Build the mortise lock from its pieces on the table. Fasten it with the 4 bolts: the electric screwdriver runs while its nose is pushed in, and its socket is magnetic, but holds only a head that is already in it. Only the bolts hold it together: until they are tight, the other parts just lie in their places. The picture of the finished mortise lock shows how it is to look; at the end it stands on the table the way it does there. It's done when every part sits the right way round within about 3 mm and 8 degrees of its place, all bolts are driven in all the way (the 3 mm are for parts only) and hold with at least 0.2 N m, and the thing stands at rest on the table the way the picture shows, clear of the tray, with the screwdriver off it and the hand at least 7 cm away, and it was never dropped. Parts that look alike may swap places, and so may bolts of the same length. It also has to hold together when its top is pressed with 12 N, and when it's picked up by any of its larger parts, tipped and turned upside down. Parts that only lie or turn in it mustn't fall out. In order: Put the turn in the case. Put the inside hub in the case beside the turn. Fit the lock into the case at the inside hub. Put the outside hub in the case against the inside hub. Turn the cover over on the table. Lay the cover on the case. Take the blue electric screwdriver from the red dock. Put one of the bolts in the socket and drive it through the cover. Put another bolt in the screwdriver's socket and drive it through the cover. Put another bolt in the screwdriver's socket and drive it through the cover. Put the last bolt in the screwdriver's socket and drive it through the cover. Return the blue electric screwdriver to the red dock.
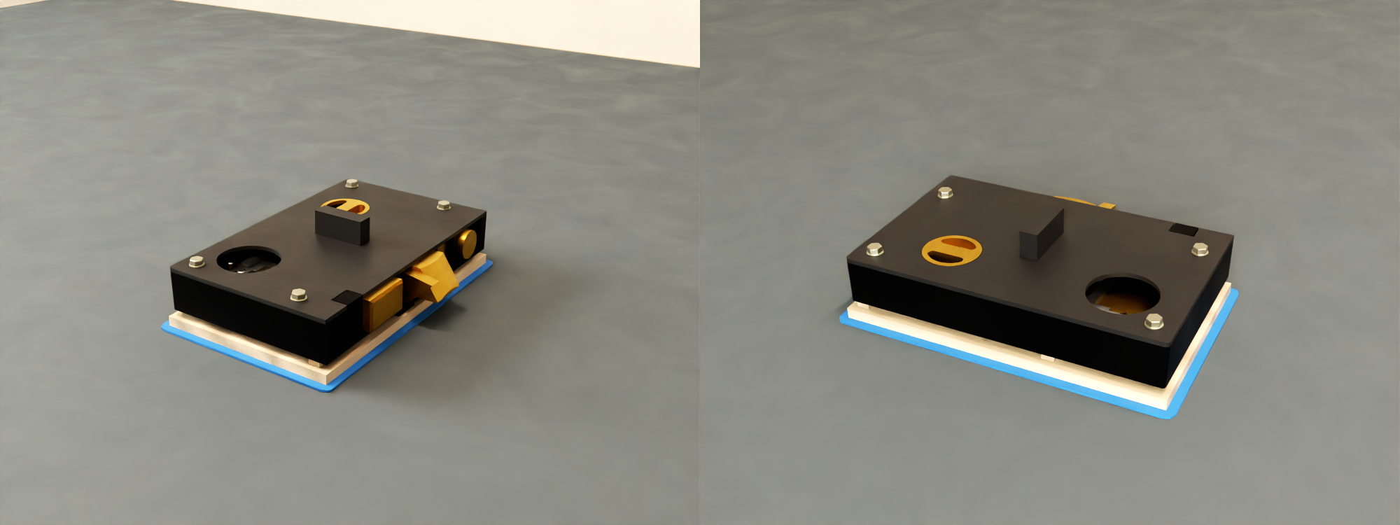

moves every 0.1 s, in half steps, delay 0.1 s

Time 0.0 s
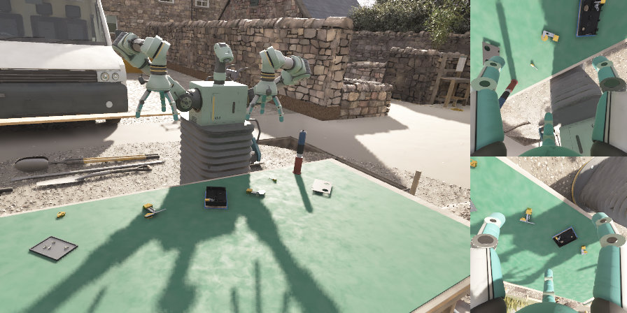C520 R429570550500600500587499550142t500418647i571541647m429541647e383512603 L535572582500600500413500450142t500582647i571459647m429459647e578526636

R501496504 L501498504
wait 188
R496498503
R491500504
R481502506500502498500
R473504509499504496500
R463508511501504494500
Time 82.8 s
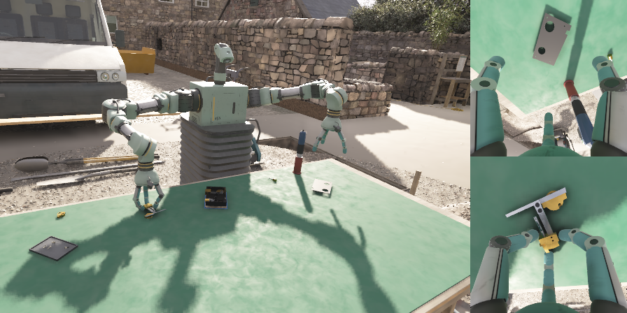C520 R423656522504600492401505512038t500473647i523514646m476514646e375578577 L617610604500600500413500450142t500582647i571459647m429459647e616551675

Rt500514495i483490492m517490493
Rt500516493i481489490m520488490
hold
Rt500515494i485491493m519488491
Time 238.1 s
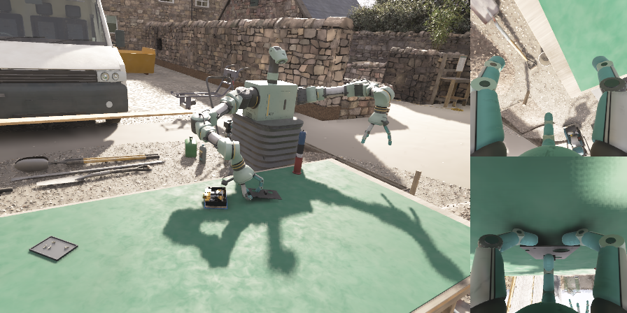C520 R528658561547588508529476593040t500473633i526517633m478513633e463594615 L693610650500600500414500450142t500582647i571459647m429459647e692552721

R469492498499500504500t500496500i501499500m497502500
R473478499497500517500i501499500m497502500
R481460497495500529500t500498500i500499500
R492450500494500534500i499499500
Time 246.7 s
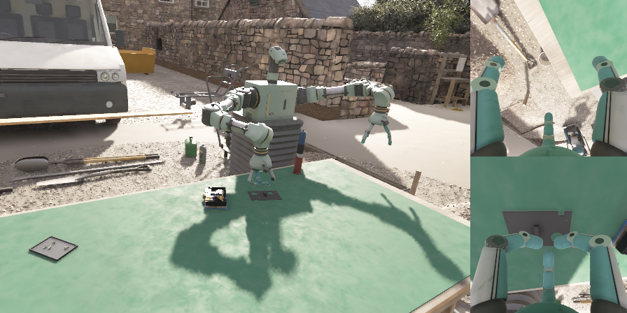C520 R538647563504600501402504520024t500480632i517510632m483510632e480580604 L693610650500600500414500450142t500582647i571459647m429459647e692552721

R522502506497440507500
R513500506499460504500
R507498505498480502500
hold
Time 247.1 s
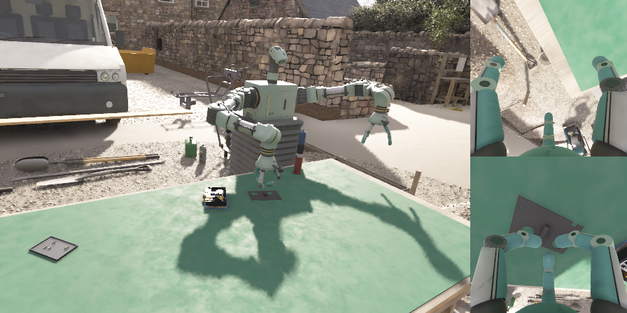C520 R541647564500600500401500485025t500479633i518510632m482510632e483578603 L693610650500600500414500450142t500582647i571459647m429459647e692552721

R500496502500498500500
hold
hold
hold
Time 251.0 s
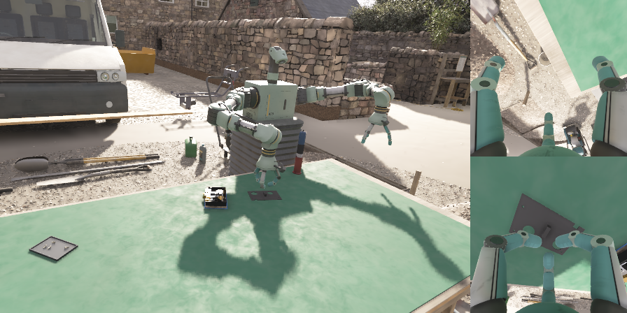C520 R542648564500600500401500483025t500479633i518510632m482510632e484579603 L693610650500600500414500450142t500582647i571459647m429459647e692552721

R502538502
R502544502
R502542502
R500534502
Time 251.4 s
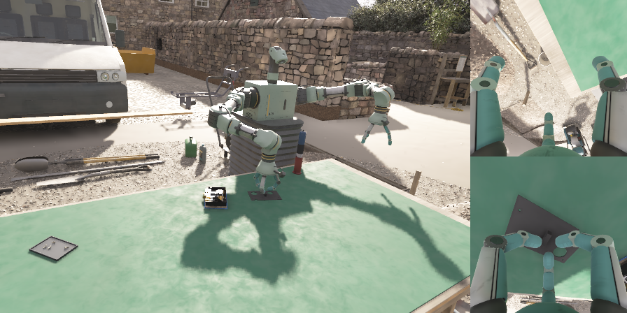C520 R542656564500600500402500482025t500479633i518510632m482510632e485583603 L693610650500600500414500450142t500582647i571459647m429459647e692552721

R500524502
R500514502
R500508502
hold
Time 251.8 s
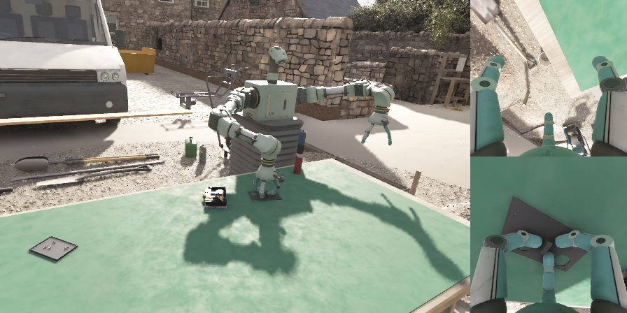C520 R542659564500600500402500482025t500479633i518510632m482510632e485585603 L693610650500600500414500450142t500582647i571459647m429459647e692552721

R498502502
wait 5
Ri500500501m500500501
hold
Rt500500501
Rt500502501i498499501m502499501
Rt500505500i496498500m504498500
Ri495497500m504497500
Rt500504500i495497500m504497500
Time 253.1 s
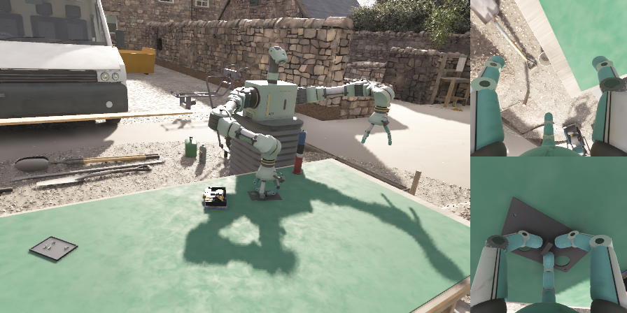C520 R542660564500600499402500482019t500483633i516509633m485509632e485585603 L693610650500600500414500450142t500582647i571459647m429459647e692552721

Rt500503500i496498500m504498500
Rt500504500i501500500m499500500
Rt500504500i501501500
Rt500501499i497498498m503498498
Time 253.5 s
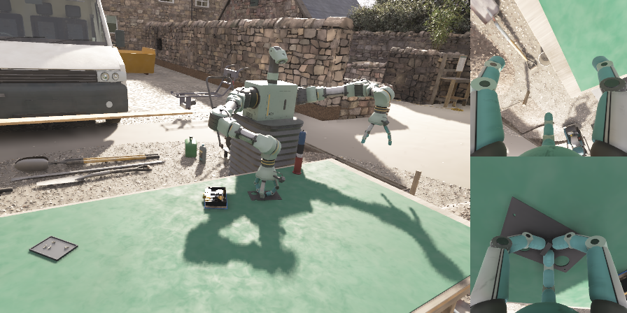C520 R542660564500600499402500482013t500486632i513508632m487508632e485585603 L693610650500600500414500450142t500582647i571459647m429459647e692552721

Rt500502498i492495496m507495496
Rt500505496i489493493m511493493
Ri491494494m509494494
Rt500506497i494494496m506494496
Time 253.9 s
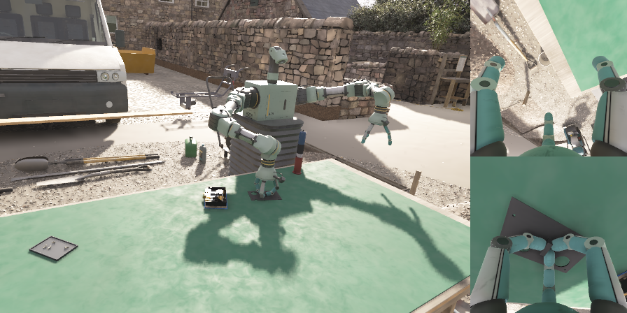C520 R542660564500600500402500482007t500487631i507507630m492507630e485585603 L693610650500600500414500450142t500582647i571459647m429459647e692552721

Ri496494497m504494497
hold
Rt500507496i496493496
Rm503493496
Ri497493496
hold
Ri497492496
Rm503493497
hold
hold
Rm502493497
hold
Ri498492496
hold
Rt500507495
Rm501492497
hold
Ri499492497
hold
hold
Ri499491497m500492498
hold
Rt500508495
hold
hold
hold
Ri500492497
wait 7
R501498504
R501496504
R500488502
R500478502
R498464498500502500500t500509494
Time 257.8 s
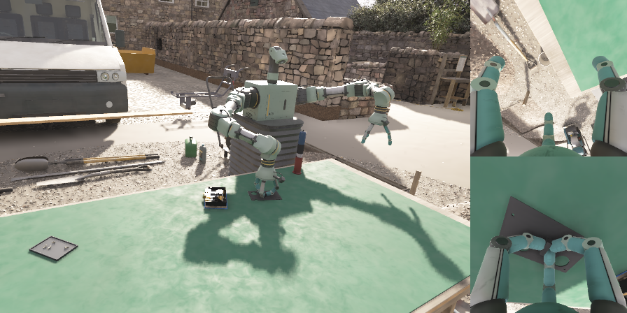C520 R542659564500600500402500482006t500486632i507506631m492506631e485584603 L693610650500600500414500450142t500582647i571459647m429459647e692552721

R495450497500506500500
R486440488500520498500
R471436477500540498500
R452436462500566500500
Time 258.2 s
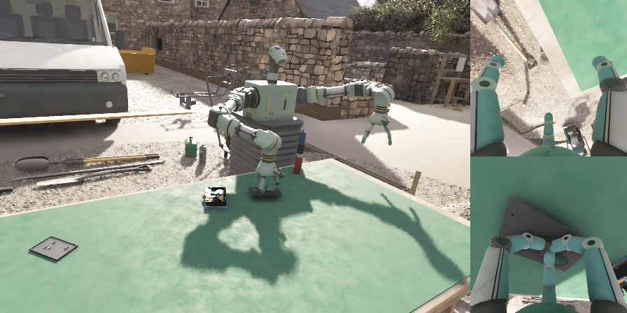C520 R541651562500600500401500488006t500486632i507506631m492506631e483580603 L693610650500600500414500450142t500582647i571459647m429459647e692552721

R435440449500590500500
R424450441500606500500
R419460436500614500500
R416470434500616502500
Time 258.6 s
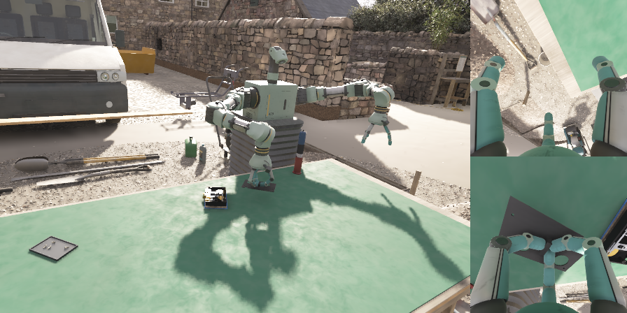C520 R530642553500600500409500541006t500486632i507506631m492506631e480577604 L693610650500600500414500450142t500582647i571459647m429459647e692552721

R416476432498616502500
R419484436498612502500i500492498
R426490441498606500500
R436498451498588500500
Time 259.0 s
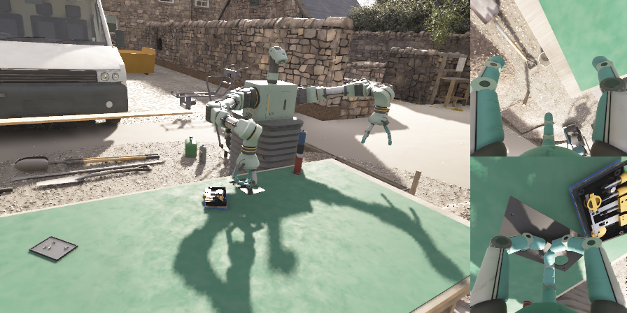C520 R516639541500600500456500590006t500486632i507506631m492506631e483576603 L693610650500600500414500450142t500582647i571459647m429459647e692552721

R453506464498566500500
R470510479498542500500
R486512492
R494510501t500509493
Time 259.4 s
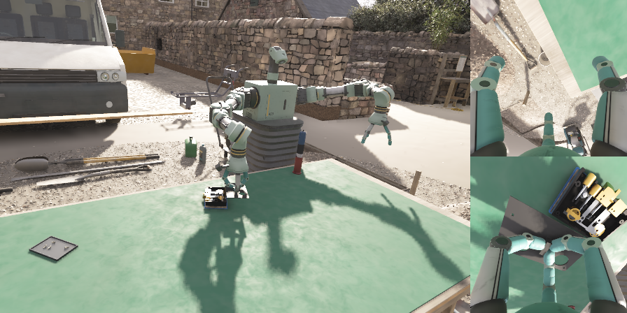C520 R508641534500600500494500600006t500486632i507506631m492506631e486578602 L693610650500600500414500450142t500582647i571459647m429459647e692552721

R499508504t500507496i494495494m506496494
R501504504498500502500
hold
R501496504i495495495m504495496
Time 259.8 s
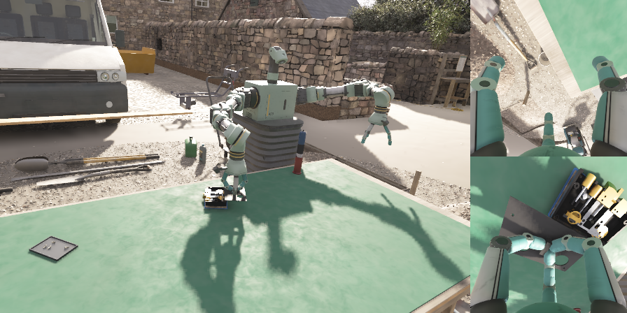C520 R507643534499600500495500600005t500486632i507506631m493506630e486579602 L693610650500600500414500450142t500582647i571459647m429459647e692552721

hold
hold
Rm504495496
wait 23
R497496505
R492498510500500498500
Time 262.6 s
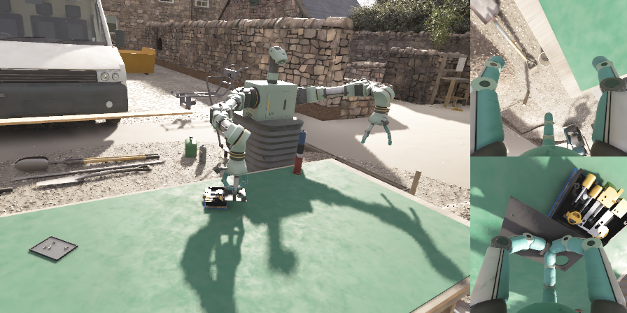C520 R507643534499600500495500600005t500486632i507506630m493506630e486579602 L693610650500600500414500450142t500582647i571459647m429459647e692552721

R481500518502500498500
R467502531
R454506539502500498500
R443508543502500498500
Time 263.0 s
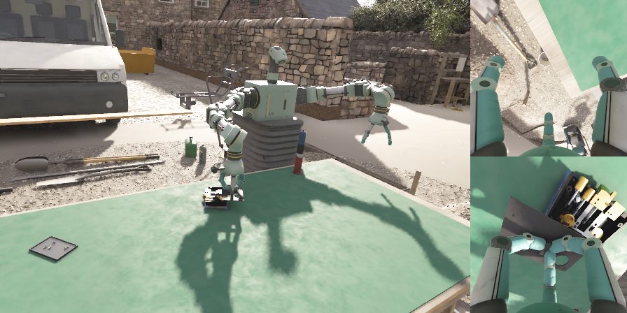C520 R502644538500600500495500600005t500486632i507506630m493506630e479579605 L693610650500600500414500450142t500582647i571459647m429459647e692552721

R441512546503498495500
R443512545
R449514542
R458514534502500498500
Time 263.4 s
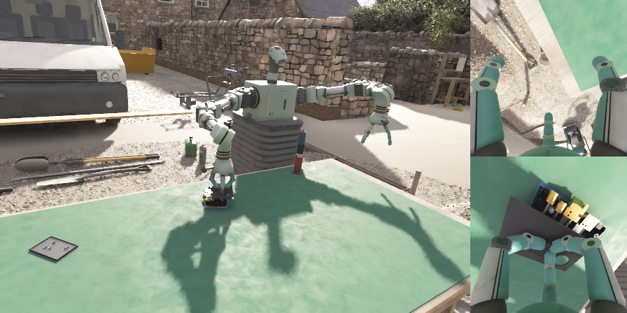C520 R492647545502600502494498600005t500486632i507506630m493506630e467580611 L693610650500600500414500450142t500582647i571459647m429459647e692552721

R470514526
R483514517
R490512510
R497508507
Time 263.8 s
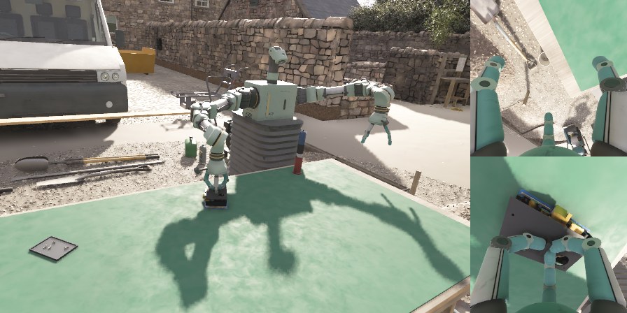C520 R488650548503600502494498600005t500486632i507506630m493506630e463582613 L693610650500600500414500450142t500582647i571459647m429459647e692552721

hold
R501498504
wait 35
R501498504
R501500504502500500500
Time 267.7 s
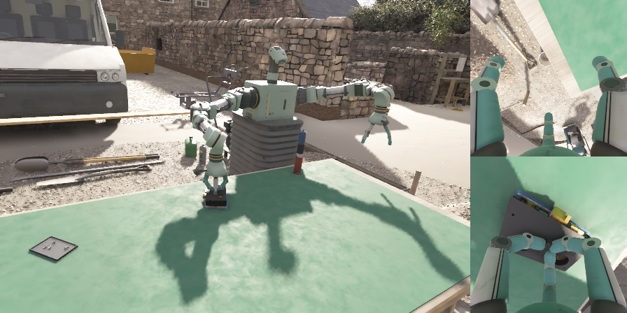C520 R488651548503600502494498600005t500486632i507506630m493506630e463582613 L693610650500600500414500450142t500582647i571459647m429459647e692552721

R502502502504498499500
R502500502
R502500502
hold
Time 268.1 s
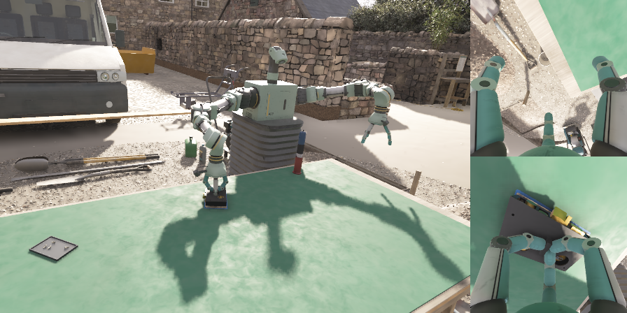C520 R488652548503600504493496600005t500486632i507506630m493506630e464582613 L693610650500600500414500450142t500582647i571459647m429459647e692552721

R498498502
R500498502
hold
R503496504500500502500
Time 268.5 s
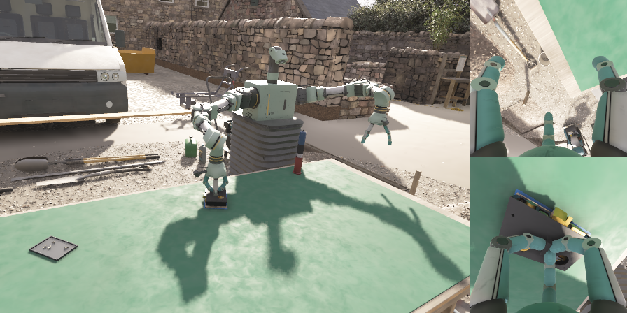C520 R488652548503600504493496600005t500487632i507506630m493506630e464583612 L693610650500600500414500450142t500582647i571459647m429459647e692552721

hold
hold
R501496506
hold
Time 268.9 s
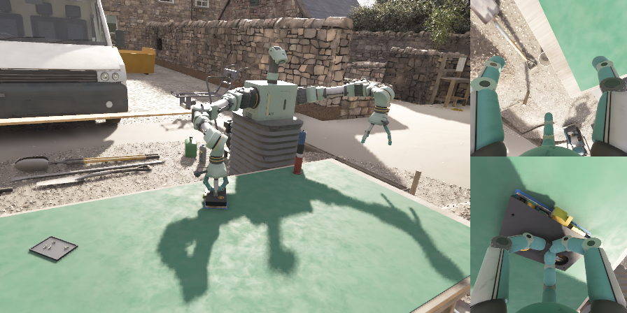C520 R488652548502600505493496600005t500487632i507506630m493506630e464583612 L693610650500600500414500450142t500582647i571459647m429459647e692552721

R499496504
hold
R500496500500500498500
Rt500508496i495494496m505495496
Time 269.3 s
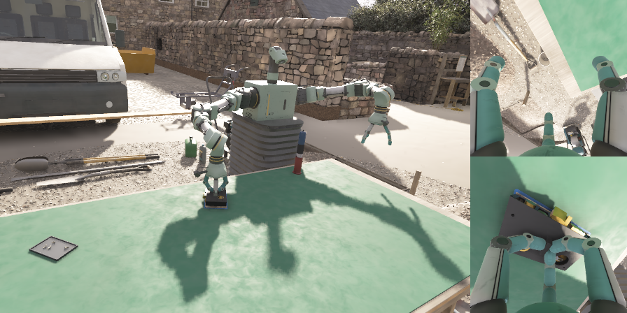C520 R488652549502600505493496600004t500487632i506506630m494506629e464583612 L693610650500600500414500450142t500582647i571459647m429459647e692552721

R502496500498500498500
R500498502
Ri495494496
R499498504498500500500
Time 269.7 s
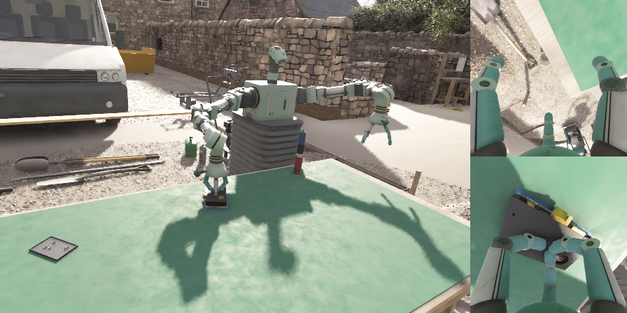C520 R488652548503600504493497600003t500488632i505506630m495506629e464583613 L693610650500600500414500450142t500582647i571459647m429459647e692552721

hold
Rm505494496
R498500502
hold
Rt500508495
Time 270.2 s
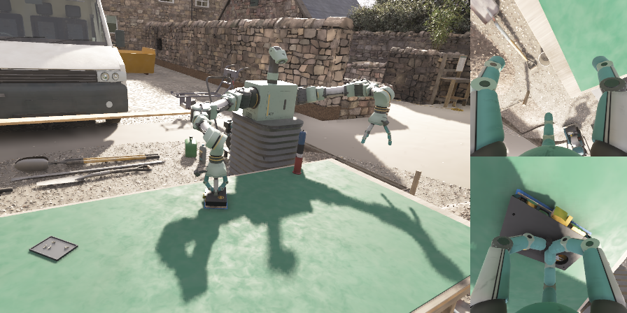C520 R488652548503600503493497600003t500488632i505506630m495506630e463583613 L693610650500600500414500450142t500582647i571459647m429459647e692552721

hold
hold
R498502502
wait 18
Rt500506496i497495496m503496497
Rt500502499i499498499m501498499
Rt500499500i501500500m499500500
Rt500498500i502501500m498501500
Rt500497500i503502500m497502500
hold
